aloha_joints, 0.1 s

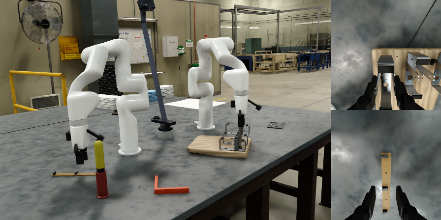R joints -24 -13 -53 152 -17 37 -104, 152 -665 85, 0 0 -100, 67 -74 0, 42. L joints 24 1 1 133 -1 47 51, 455 149 135, 0 0 -100, 43 -90 0, 36. Camera 1361 -1286 538, -71 68 -19, 69 72 -4
[0.415, 0.011, 0.018, 2.317, -0.011, 0.814, 0.888, 0.40, -0.414, -0.231, -0.920, 2.657, -0.297, 0.651, -1.815, 0.47]

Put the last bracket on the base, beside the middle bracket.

[0.408, 0.002, 0.012, 2.342, -0.015, 0.801, 0.878, 0.01, -0.414, -0.231, -0.921, 2.656, -0.296, 0.652, -1.815, 0.47]
